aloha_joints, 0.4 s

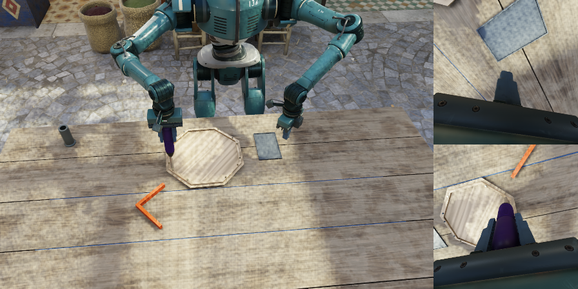R joints 77 43 -71 77 -102 98 32, 550 -287 206, 0 0 -100, -1 -100 0, 33. L joints 99 31 -122 91 -82 63 -78, 490 160 113, 0 0 -100, -72 69 0, 0. Torso joints 408. Base. Camera 1358 -194 1064, -66 6 -75, 9 100 0
[1.731, 0.533, -2.135, 1.587, -1.425, 1.092, -1.363, 0.00, 1.351, 0.749, -1.235, 1.343, -1.772, 1.715, 0.558, 0.30, 0.408, 0.000, 0.000, 0.000]

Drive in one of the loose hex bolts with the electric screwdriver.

[1.731, 0.533, -2.134, 1.587, -1.424, 1.093, -1.364, 0.00, 1.342, 0.745, -1.240, 1.338, -1.778, 1.708, 0.557, 0.00, 0.408, 0.000, 0.000, 0.000]
